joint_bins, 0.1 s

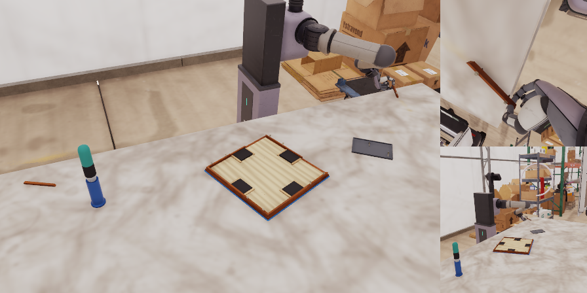R joints 88 55 58 121 -162 -80 -58, 503 -243 13, 85 -52 -3, 1 6 -100, 0, tips 16 31 90, 16 47 91, 6 38 53, -9 36 46. Torso joints 669. Base. Camera -857 -1492 914, 27 74 -61, 94 -35 0

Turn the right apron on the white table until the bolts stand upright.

127 127 128 127 128 128 130 0 128 128 128 128 128 128 128 128 128 128 128 128 128 128 128 128
